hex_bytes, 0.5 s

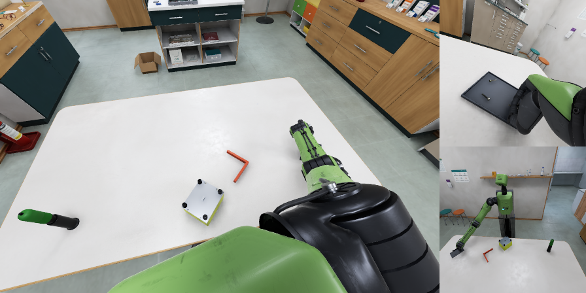R 471 739 444, 6 99 8, 91 -2 -41, 0, tips 18 41 106, 19 54 107, 6 45 64, -10 42 57. Base. Head -22 56. Camera 1505, 0 83 56, 100 0 0

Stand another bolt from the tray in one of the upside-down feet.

8178086CA7907DA7F7FFC8007F08017FD80C8018007FA81E8007FA81A800800800800800
